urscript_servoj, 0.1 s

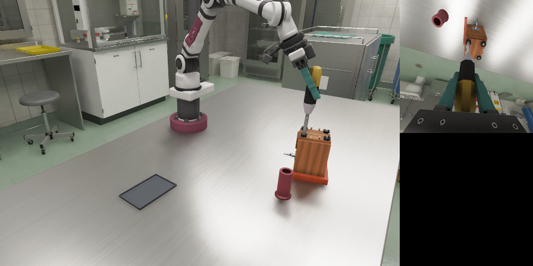R joints 18 30 75 6 59 -60, 552 -105 285, 50 14 -85, -27 96 0, 33. Camera 745 -935 530, -53 73 -43, 81 59 0
servoj([0.3140, 0.5186, 1.3129, 0.1125, 1.0281, -1.0509])
rq_move(148)

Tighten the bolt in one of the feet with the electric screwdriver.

servoj([0.3141, 0.5176, 1.3101, 0.1102, 1.0325, -1.0505])
rq_move(253)
